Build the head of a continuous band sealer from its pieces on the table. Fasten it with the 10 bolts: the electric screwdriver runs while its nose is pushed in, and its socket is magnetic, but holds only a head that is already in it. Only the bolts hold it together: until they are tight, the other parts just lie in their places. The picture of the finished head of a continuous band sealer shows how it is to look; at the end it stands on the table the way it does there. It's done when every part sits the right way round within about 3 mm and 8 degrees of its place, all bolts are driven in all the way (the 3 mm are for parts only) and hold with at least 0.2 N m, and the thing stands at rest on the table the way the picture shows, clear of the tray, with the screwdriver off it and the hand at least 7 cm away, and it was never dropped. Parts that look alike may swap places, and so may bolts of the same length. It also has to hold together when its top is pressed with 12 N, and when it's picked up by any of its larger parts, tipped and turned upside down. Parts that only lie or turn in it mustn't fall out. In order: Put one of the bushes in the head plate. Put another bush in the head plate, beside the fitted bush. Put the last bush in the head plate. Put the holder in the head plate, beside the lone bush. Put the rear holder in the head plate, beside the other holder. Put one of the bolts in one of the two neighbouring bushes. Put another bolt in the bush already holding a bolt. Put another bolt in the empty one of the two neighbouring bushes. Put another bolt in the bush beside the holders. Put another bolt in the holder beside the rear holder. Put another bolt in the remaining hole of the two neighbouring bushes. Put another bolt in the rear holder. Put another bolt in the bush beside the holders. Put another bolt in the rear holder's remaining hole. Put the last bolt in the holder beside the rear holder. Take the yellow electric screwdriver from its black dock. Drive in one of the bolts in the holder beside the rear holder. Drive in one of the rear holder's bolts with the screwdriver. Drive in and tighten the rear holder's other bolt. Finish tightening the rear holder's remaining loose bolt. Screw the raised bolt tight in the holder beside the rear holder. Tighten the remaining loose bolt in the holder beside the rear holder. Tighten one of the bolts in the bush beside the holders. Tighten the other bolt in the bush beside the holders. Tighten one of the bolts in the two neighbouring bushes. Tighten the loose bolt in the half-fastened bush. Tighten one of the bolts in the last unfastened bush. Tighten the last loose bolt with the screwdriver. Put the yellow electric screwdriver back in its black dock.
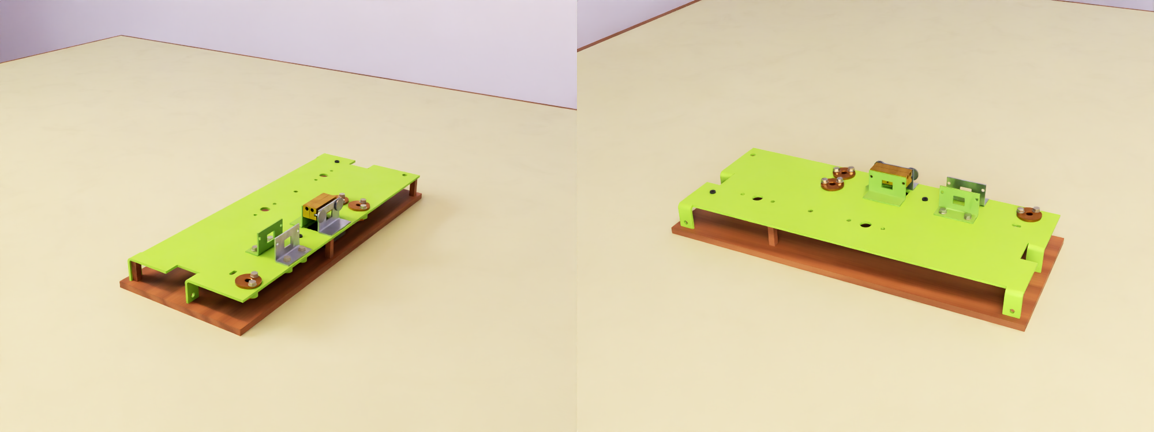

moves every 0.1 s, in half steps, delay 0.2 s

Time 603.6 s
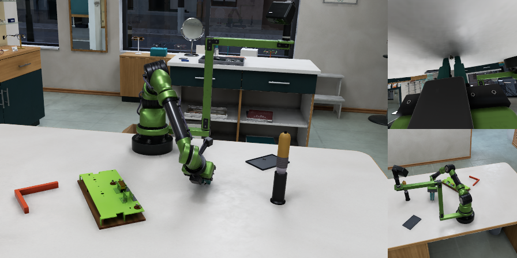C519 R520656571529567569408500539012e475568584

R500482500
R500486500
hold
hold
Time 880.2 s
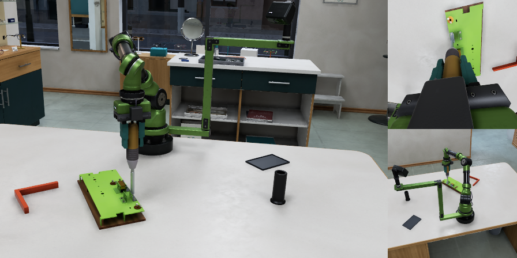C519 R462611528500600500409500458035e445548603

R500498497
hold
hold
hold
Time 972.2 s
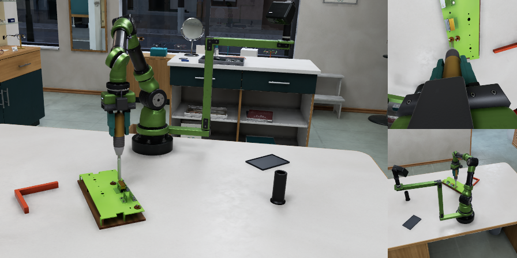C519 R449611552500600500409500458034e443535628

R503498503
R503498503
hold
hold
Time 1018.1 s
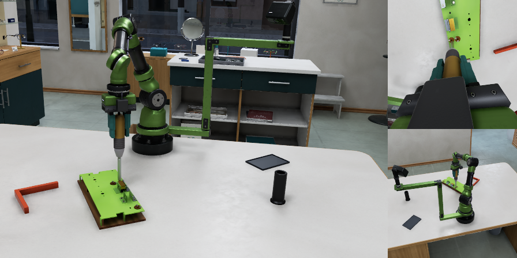C519 R449613553500600498409499458034e443534629

R498494499
R498494499
hold
hold
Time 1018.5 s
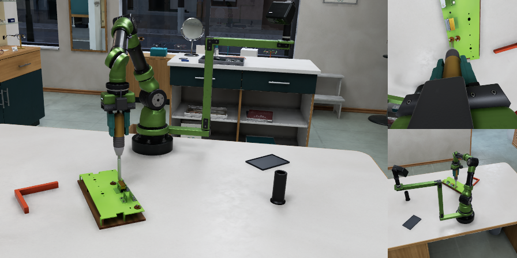C519 R449612553501600498409500458034e443534629

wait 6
R498500499
R500502500
hold
R504500501
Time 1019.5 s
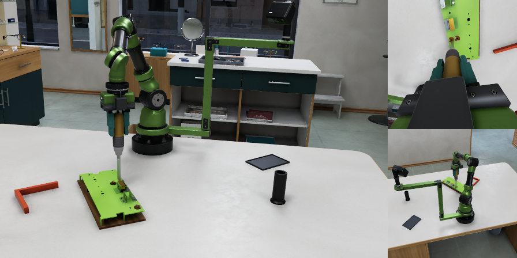C519 R448612553501600498409500458034e443534629

hold
hold
R502498501
R502500501
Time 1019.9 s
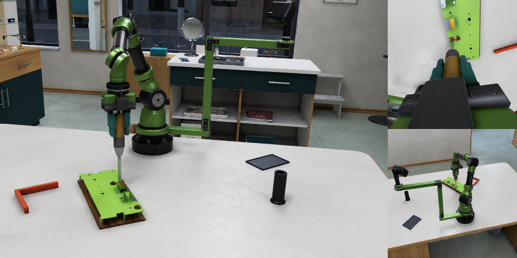C519 R449612553501600498409500458034e443534629

R500508500
R500512500
R500508500
R500508500
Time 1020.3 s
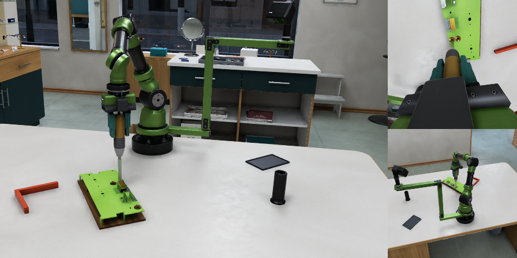C519 R449613553501600499409500458034e443534629

hold
R499508502
hold
hold
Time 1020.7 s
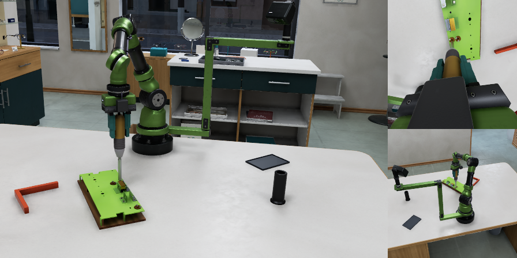C519 R449613553500600499409500458034e443535628

R500506500
hold
hold
hold
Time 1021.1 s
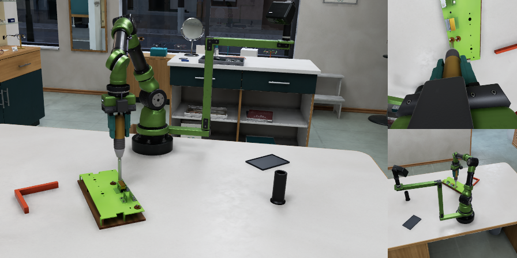C519 R449613553501600499409500458034e443534628

hold
hold
hold
hold
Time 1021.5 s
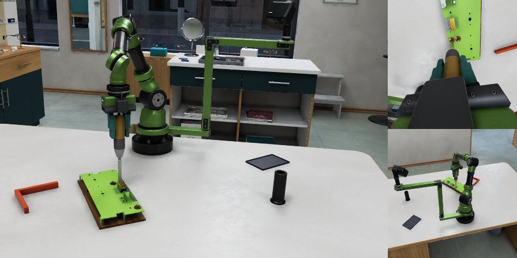C519 R449613553501600499409500458034e443535628

hold
hold
R500506500
R500508500
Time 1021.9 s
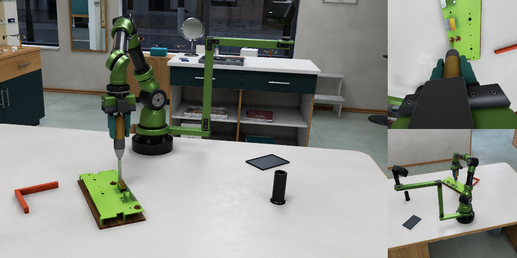C519 R449613553501600499409500458034e443535628

hold
hold
hold
R499506502
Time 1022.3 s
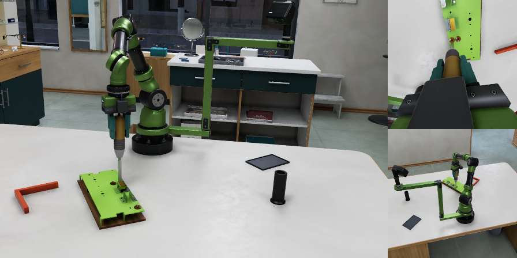C519 R449614553501600499409500458034e443535628

hold
hold
R500506500
hold
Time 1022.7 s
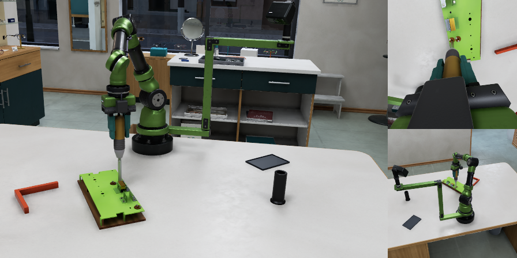C519 R449614553501600498409500458034e443535628

hold
R500508500
hold
hold
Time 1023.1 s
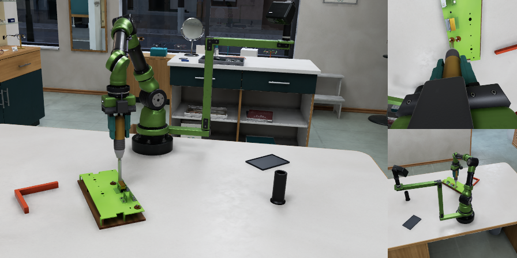C519 R449614553501600499409500458034e443535628

hold
hold
hold
hold
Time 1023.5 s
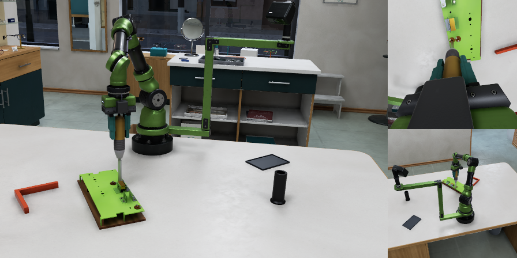C519 R449614553501600499409500458034e443535628

hold
hold
hold
hold
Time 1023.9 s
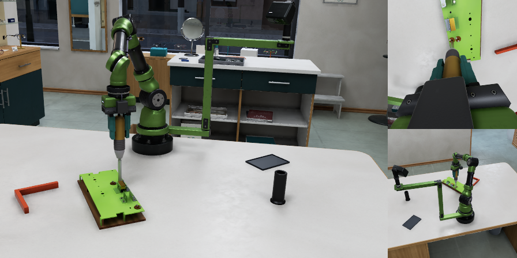C519 R449614553501600499409500458034e443535628

hold
hold
R499500502
R499494502
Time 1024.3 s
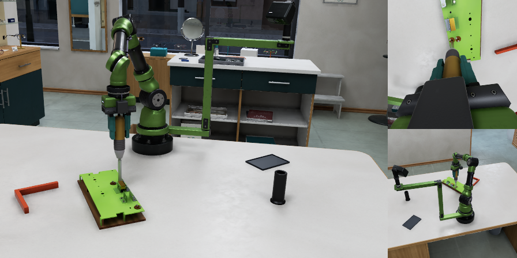C519 R449614553501600499409500458034e443535628

R500490500
R500488500
R500486500
hold
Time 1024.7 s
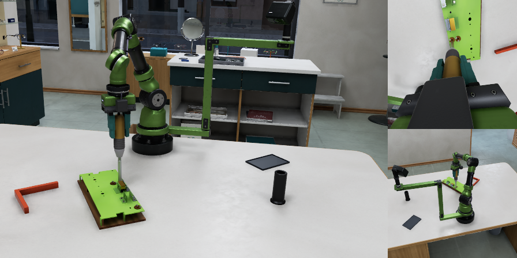C519 R449613553501600498409500458034e443534629

hold
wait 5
R500492500
R500482500
R503470497
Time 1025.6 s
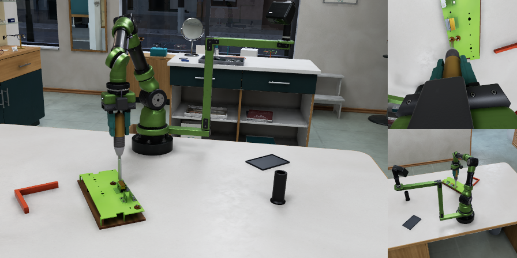C519 R449612553501600498409500458034e444534629

R507462492
R511464491
R516476487
R515490489
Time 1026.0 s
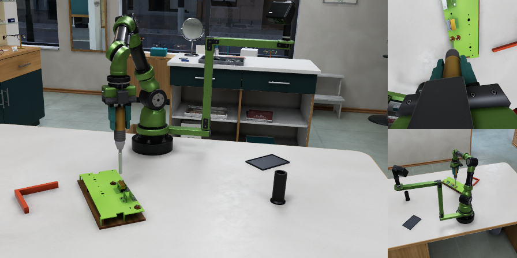C519 R450605552501600498409500458034e445534630

R508496494
hold
hold
hold
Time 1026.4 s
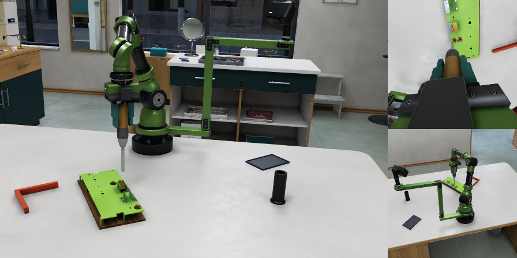C519 R452603550501600498409500459034e445534628

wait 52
R499502502
R496508505
R496514505
R497520503
R500524503
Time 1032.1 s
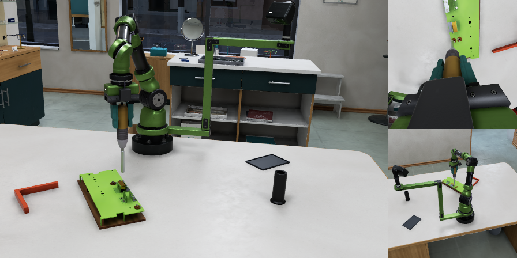C519 R452605551501600498409500458034e445534628

R500524500
R500520500
R500512500
R500504500
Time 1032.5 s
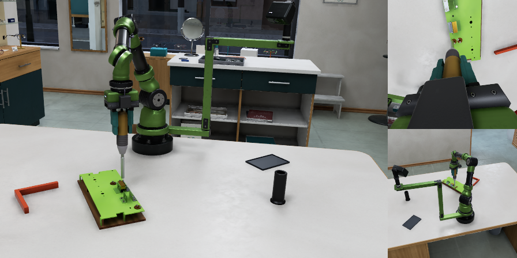C519 R452610551501600498409500458034e444534628

R500502500
hold
R501500498
R500502500
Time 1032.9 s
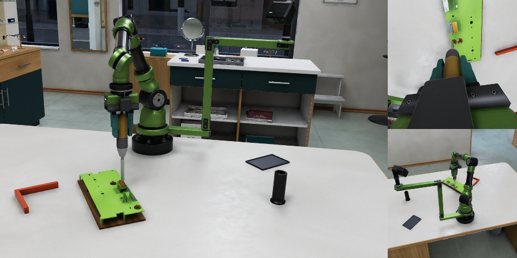C519 R452612551501600498409500458034e444535627

R500508500
R500510500
R500510500
R500508500
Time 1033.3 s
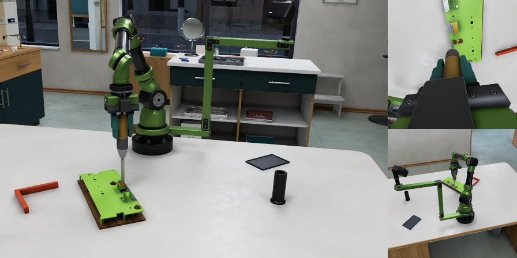C519 R452613551501600498409500458034e444535627

R500508500
hold
hold
hold
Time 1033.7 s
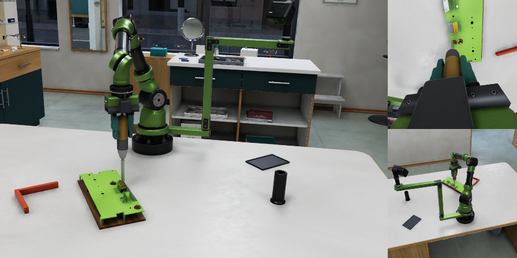C519 R452613551501600499409500458034e444535626

hold
hold
hold
hold
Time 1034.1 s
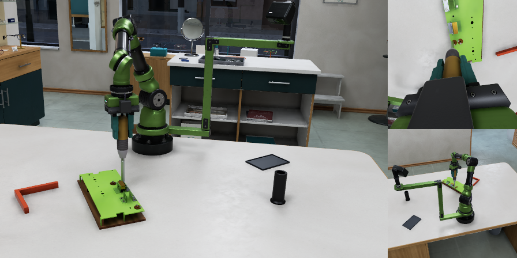C519 R452613551501600499409500458034e444535626

hold
hold
hold
hold
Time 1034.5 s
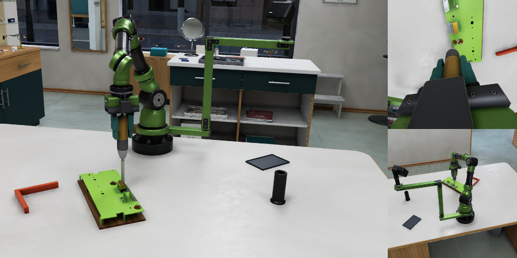C519 R452613551501600499409500458034e444535626

hold
hold
R500506500
R500508500e490504499
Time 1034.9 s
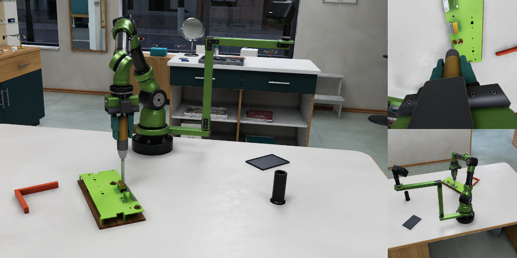C519 R452613551501600499409500458034e444535626

hold
hold
hold
R499508502
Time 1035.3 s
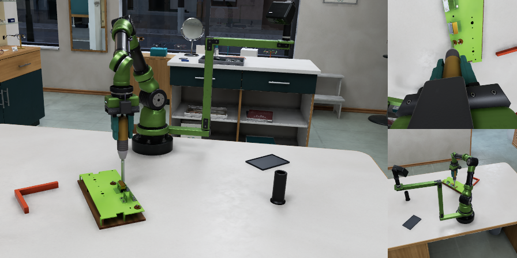C519 R452614551501600499409500458034e443535626

hold
hold
hold
hold
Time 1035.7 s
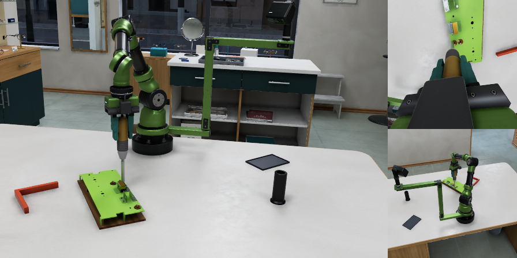C519 R452614551501600498409500458034e442535626

hold
R500508500
hold
hold
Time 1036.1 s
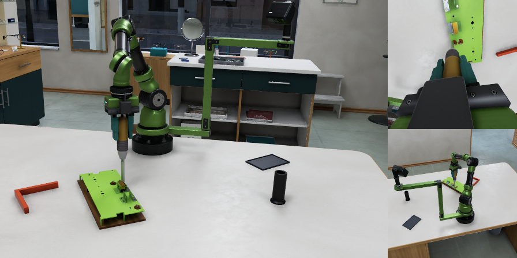C519 R452614551501600498409500458034e442535626

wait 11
R500498500
R498492499
R498488499
R500486500
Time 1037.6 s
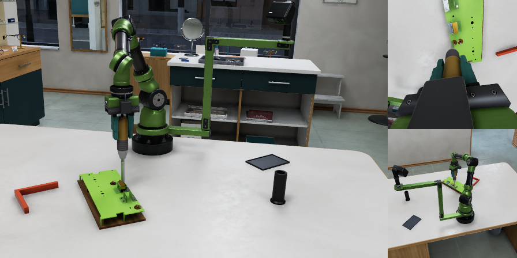C519 R452613551501600499409500458034e443535626

hold
hold
hold
hold
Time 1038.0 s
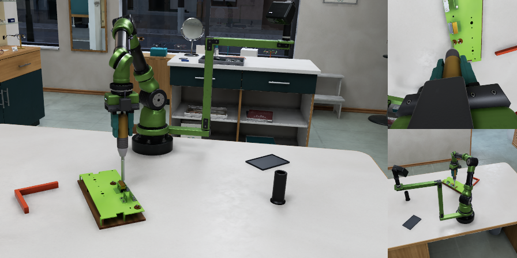C519 R452612551501600498409500458034e443535627

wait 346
R500496500
R500488500
R500476500
R501462498
R508454497
R528462489
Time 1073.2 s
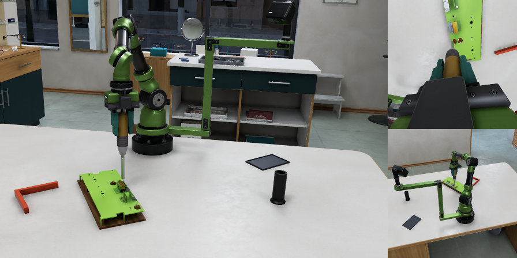C519 R452610551501600498409500458034e444535627

R545476481
R563490473
R576498467
R583504466
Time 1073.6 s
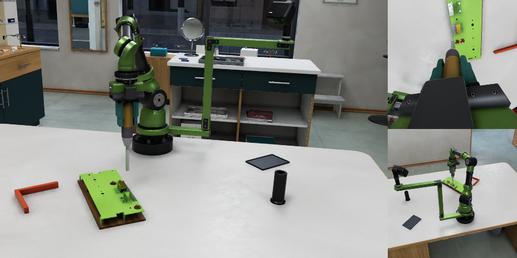C519 R456602549501600498409500458034e446534626

R583504466
R583504466
R583506466e521528445
R574510469
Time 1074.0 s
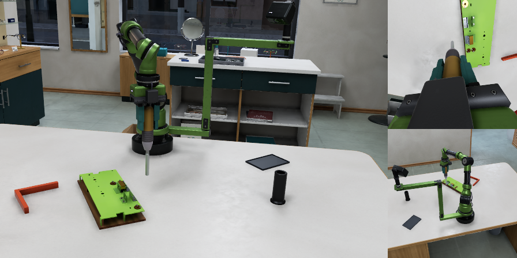C519 R472602542501600499409500458034e449538616

R561518476
R538530483
R521542491
R507550498
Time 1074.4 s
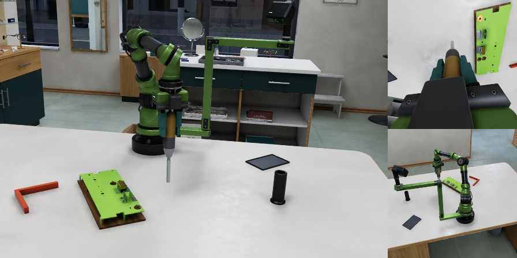C519 R490605535500600499409500459034e454544605

R502550501
R497542500
R500532500500498500500
R500520500
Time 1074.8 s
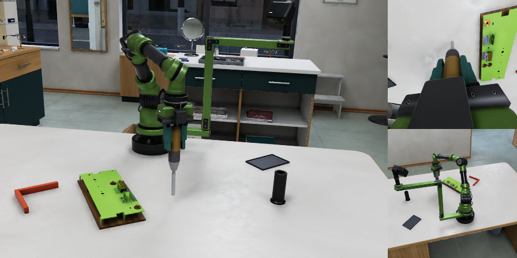C519 R493616534501600498409500458034e454547601

R500510500
hold
hold
hold
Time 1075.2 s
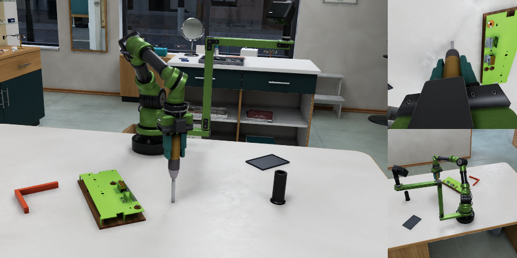C519 R493621534501600499409500458034e454548600

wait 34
R500502500500500500514
R500504500500500500503
hold
R500498500
R499492502
R499486502
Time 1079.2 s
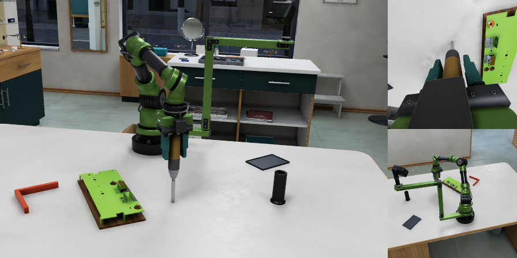C519 R493622534501600499409500458048e453548600

R499482502502500501500
R500480500500500500500
R502482501497500497500e493496508
R501486498488500495500
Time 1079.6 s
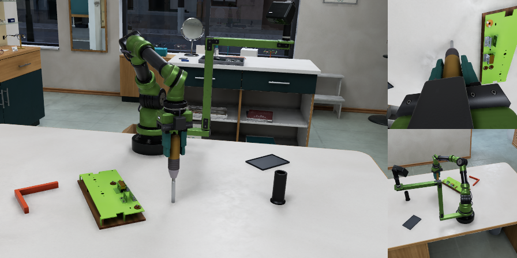C519 R492619534500600499409500458037e454547601

R502492494479500490500
R502496494478500489500
R502498494481500491500
R503498497487500494500
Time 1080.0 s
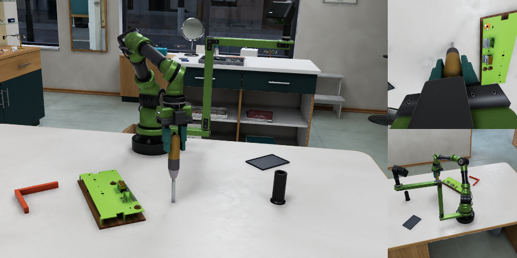C519 R493616533504599491409500458037e451545605

hold
R500500500
R498500499500500500463
hold
